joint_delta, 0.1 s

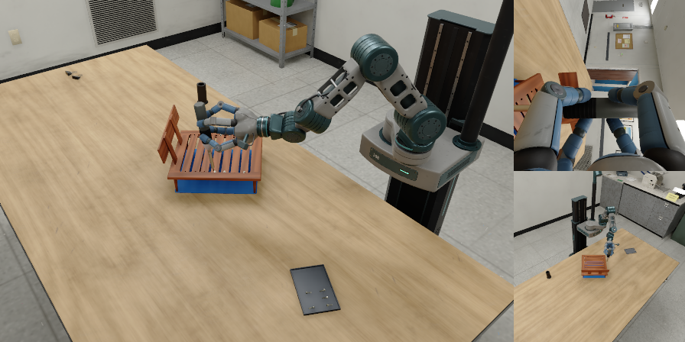R joints -40 69 33 113 32 -43 71, 639 -308 1027, 61 -79 -11, -50 -49 71, 42, tips 0 -31 156, 32 0 156, 0 30 156, -30 0 156. Torso joints 549. Base. Camera 1289 658 1746, -52 -60 -61, -75 66 0

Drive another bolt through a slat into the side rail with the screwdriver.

R491520588437587443578485t498527486i474488487m488472485r540490474 B500500500
